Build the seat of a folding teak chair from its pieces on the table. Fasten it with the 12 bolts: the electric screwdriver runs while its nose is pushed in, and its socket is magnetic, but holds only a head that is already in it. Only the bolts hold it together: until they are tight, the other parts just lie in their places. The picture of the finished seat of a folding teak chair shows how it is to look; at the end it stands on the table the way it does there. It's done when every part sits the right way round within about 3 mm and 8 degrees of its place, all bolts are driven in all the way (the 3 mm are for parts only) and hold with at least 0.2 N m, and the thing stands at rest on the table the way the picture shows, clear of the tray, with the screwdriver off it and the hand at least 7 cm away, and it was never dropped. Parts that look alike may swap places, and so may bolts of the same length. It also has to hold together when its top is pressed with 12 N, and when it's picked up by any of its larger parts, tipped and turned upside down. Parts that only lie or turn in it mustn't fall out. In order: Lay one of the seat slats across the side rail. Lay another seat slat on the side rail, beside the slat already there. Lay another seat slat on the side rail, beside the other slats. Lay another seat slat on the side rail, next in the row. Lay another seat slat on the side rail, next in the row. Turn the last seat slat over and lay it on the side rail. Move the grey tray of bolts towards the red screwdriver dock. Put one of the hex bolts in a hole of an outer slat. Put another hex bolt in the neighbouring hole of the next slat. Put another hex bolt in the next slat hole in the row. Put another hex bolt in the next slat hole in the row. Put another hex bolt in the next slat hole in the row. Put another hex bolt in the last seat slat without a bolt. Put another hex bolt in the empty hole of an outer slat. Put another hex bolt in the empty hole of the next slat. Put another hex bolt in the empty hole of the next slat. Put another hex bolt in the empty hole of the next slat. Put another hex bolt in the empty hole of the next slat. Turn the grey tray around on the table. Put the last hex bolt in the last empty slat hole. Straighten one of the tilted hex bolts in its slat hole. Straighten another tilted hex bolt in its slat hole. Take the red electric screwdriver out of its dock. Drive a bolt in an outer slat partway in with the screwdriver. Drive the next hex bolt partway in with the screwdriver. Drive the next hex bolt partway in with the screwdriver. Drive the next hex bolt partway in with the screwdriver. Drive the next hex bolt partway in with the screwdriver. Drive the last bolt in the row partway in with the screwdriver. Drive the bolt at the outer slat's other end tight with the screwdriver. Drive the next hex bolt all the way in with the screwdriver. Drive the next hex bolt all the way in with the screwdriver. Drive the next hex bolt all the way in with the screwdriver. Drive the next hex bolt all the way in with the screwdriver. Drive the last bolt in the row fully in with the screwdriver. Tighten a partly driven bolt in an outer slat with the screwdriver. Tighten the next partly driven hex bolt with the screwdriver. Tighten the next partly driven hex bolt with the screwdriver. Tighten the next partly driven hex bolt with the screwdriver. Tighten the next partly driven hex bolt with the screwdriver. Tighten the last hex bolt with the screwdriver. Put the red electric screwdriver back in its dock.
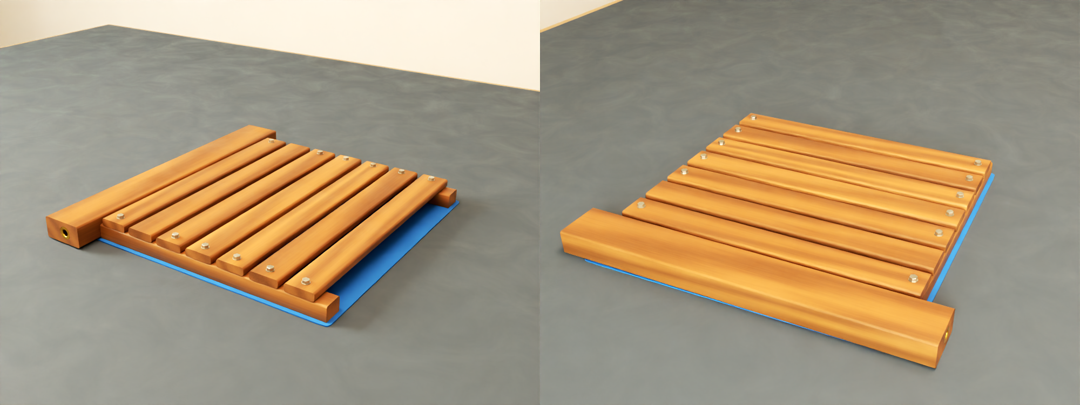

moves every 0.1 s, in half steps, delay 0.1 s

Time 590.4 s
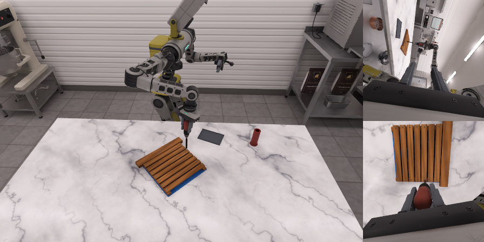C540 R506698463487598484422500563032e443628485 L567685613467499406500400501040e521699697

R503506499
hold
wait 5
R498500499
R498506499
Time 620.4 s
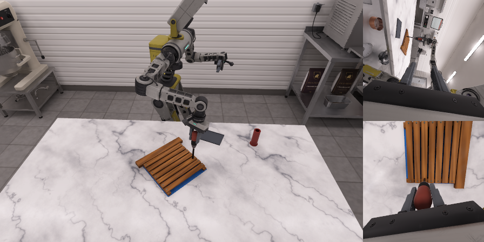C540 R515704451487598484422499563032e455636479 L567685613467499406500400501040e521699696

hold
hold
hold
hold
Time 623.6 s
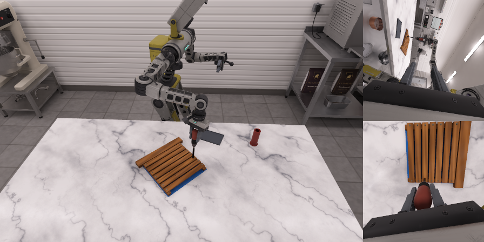C540 R516700450487598484422500563032e455636479 L567685613467499406500400501040e522699696

hold
hold
hold
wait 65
R501494503503500497500
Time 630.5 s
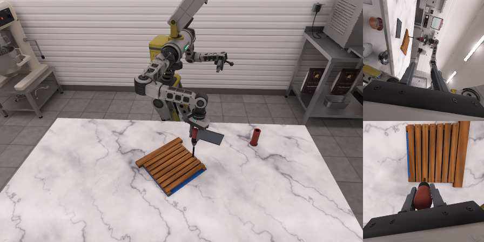C540 R516699450487598484422500563032e454636480 L567685613467499406500400501040e521699696

R501492503504500495500
R501496503504500495500
R503502503504500495500
R502508501503500497500
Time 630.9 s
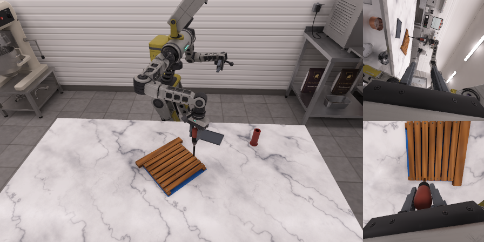C540 R516698450490599487422500563032e453635480 L567685613467499406500400501040e521699696

R500510500
hold
hold
hold
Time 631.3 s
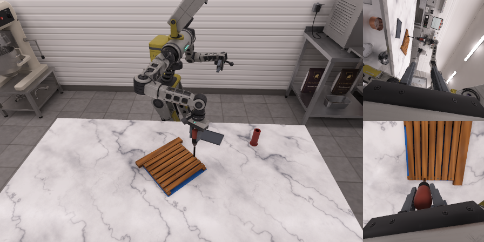C540 R516700450491599488422500563032e453635480 L567685613467499406500400501040e521699696

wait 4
R502504501
R501508503501500498500
R501508503
R499504502
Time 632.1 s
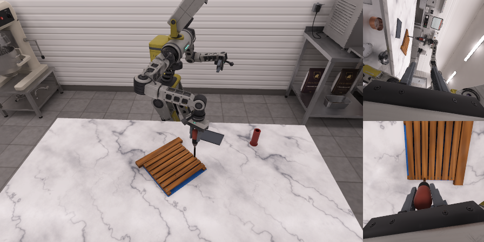C540 R516701451492599489422501563032e453635480 L567685613467499406500400501040e521699696

hold
hold
hold
hold
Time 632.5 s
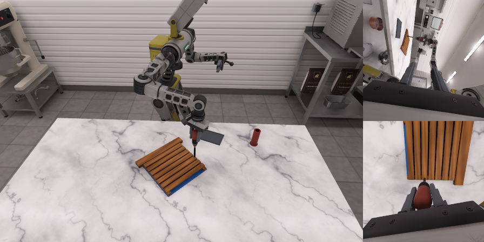C540 R516702451492599489422501563032e453635480 L567685613467499406500400501040e521699696

hold
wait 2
R498498499
R496498498
R496498498
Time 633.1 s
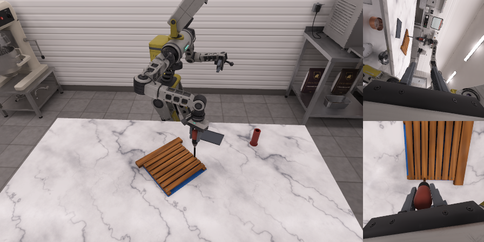C540 R516702451492599489422501563032e453635480 L567685613467499406500400501040e521699696

hold
hold
hold
hold
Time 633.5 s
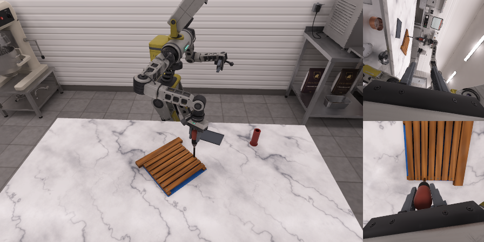C540 R516702451492599489422501563032e453635480 L567685613467499406500400501040e521699696

hold
R500500500
R500504500
R500508500
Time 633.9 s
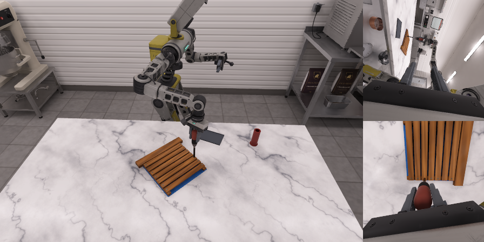C540 R516702451492599489422501563032e453635480 L567685613467499406500400501040e521699696

R500512500
R500512500
hold
hold
